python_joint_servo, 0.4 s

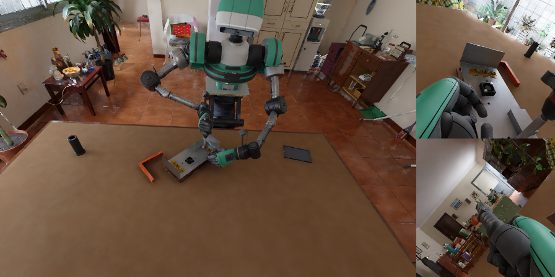R joints 48 58 -83 127 123 66 13, 490 -90 968, 69 72 6, 71 -69 12, 0, tips 65 95 80, 22 34 65, 5 31 57, -11 29 52, -27 34 66. L joints 55 9 -53 53 108 -61 -14, 507 -115 820, -61 -62 -49, -71 70 0, 1, tips 18 -35 106, 18 -59 108, 6 -43 74, -10 -41 66, -22 -39 60. Torso joints 235. Base. Camera 1157 -175 1515, -74 5 -68, 1 100 7
right.servo_j([0.830, 1.012, -1.449, 2.219, 2.152, 1.148, 0.227])
right.gripper.move(0.000)
right.move_thumb(0.065, 0.095, 0.080)
right.move_index(0.022, 0.034, 0.065)
right.move_middle(0.005, 0.031, 0.057)
right.move_ring(-0.011, 0.029, 0.052)
right.move_little(-0.027, 0.034, 0.066)
left.servo_j([0.956, 0.152, -0.927, 0.919, 1.883, -1.056, -0.243])
left.gripper.move(0.001)
left.move_thumb(0.018, -0.035, 0.106)
left.move_index(0.018, -0.059, 0.108)
left.move_middle(0.006, -0.043, 0.074)
left.move_ring(-0.010, -0.041, 0.066)
left.move_little(-0.022, -0.039, 0.060)
torso.move(0.235)
base.move(0.000, 0.000, 0.000)

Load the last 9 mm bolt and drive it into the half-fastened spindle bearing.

right.servo_j([0.833, 1.031, -1.433, 2.255, 2.166, 1.154, 0.221])
right.move_thumb(0.064, 0.095, 0.080)
right.move_index(0.022, 0.036, 0.062)
right.move_middle(0.005, 0.035, 0.057)
right.move_ring(-0.012, 0.031, 0.050)
right.move_little(-0.027, 0.036, 0.063)
left.servo_j([0.955, 0.157, -0.927, 0.929, 1.882, -1.054, -0.239])
left.move_thumb(0.017, -0.035, 0.106)
left.move_little(-0.022, -0.039, 0.059)
